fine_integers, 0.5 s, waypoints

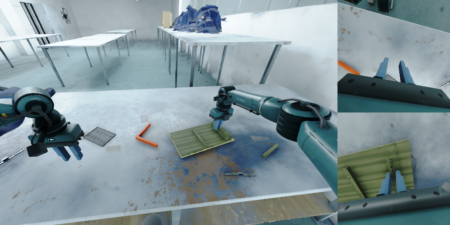R 622 -333 804, 0 0 -100, 25 -97 0, 13. L 412 281 913, 0 0 -100, 0 100 0, 30. Base. Camera 117 -9 1275, 82 -8 -57, -10 -99 0
62180,-33281,80371,-31161,-3952,13,1323,41224,28130,91330,13,31382,-22,2964,0,0,0

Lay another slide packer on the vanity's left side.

62180,-33281,79571,-31187,-3952,-33,21,41198,28158,91430,8,31383,-27,2964,-2,-23,0
